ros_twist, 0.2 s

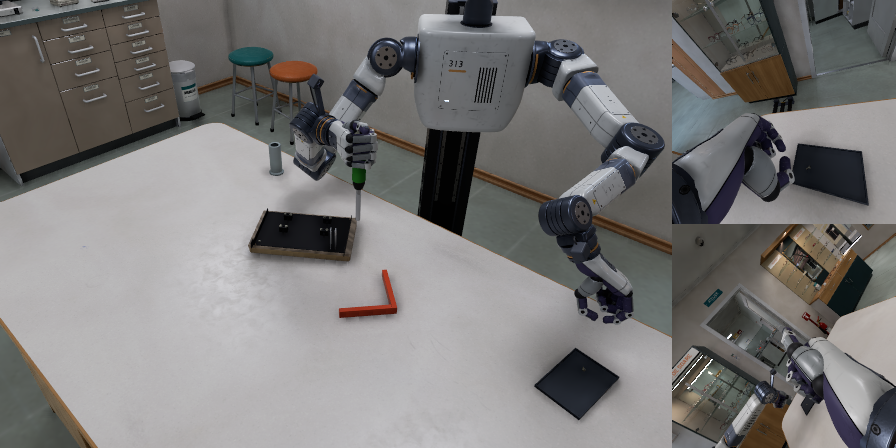R 523 -201 389, 9 99 6, 100 -9 4, 0, tips 54 100 78, 22 35 61, 6 28 62, -11 29 67, -28 40 74. L 717 221 122, 25 -5 -97, -18 -98 1, 1, tips 17 -35 106, 19 -59 108, 6 -44 74, -10 -40 66, -21 -39 59. Base. Camera 1459 -201 856, -80 -9 -59, -12 99 0

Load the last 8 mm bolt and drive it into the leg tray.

right_twist: {linear: {x: 0.000, y: 0.000, z: 0.000}, angular: {x: 0.00, y: 0.00, z: 0.00}}
right_gripper: {position: 0.000}
right_thumb: {thumb_x: 0.000, thumb_y: 0.000, thumb_z: 0.000}
right_index: {index_x: 0.000, index_y: 0.000, index_z: 0.000}
right_middle: {middle_x: 0.000, middle_y: 0.000, middle_z: 0.000}
right_ring: {ring_x: 0.000, ring_y: 0.000, ring_z: 0.000}
right_little: {little_x: 0.000, little_y: 0.000, little_z: 0.000}
left_twist: {linear: {x: 0.000, y: 0.000, z: 0.000}, angular: {x: 0.00, y: 0.00, z: 0.00}}
left_gripper: {position: 0.001}
left_thumb: {thumb_x: 0.000, thumb_y: 0.000, thumb_z: 0.000}
left_index: {index_x: 0.000, index_y: 0.000, index_z: 0.000}
left_middle: {middle_x: 0.000, middle_y: 0.000, middle_z: 0.000}
left_ring: {ring_x: 0.000, ring_y: 0.000, ring_z: 0.000}
left_little: {little_x: 0.000, little_y: 0.000, little_z: 0.000}
cmd_vel: {linear: {x: 0.005, y: 0.006}, angular: {z: -0.01}}
